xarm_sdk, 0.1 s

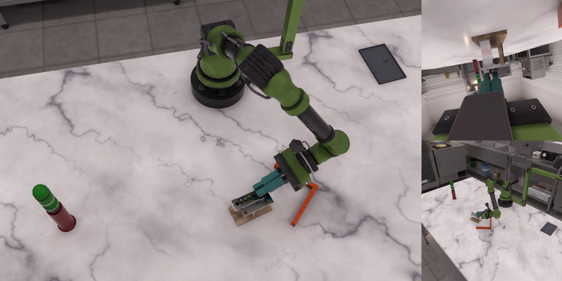R 401 23 83, 24 -91 -35, 97 25 0, 6. Camera 816 -187 1096, -49 10 -86, 20 98 0
arm.set_servo_cartesian([401.3, 22.8, 82.8, 179.6, 69.7, 104.3])
arm.set_gripper_position(54)

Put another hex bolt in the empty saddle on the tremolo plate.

arm.set_servo_cartesian([401.2, 23.1, 81.2, 179.4, 73.1, 104.1])
arm.set_gripper_position(1)
